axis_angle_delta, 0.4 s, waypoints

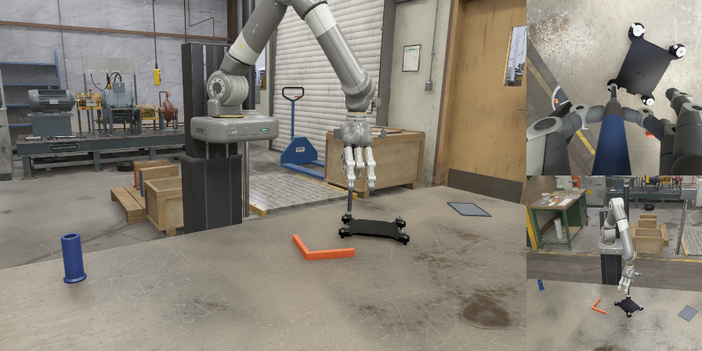R 482 218 154, -1 -1 -100, 88 -47 -1, 23, tips 0 -26 157, 30 94 176, 0 20 160, -30 94 176. Base. Camera 1335 -644 426, -83 52 -22, 53 85 0

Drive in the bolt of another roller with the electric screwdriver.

position: 0.0 0.0 0.0; rotation: 0.89 -0.45 -0.02 0.8; gripper: 0.8; thumb: 0.0 1.5 -0.8; middle: 0.0 -2.5 -1.4; ring: 0.0 0.0 0.0
base: 0.0 0.0 0.0
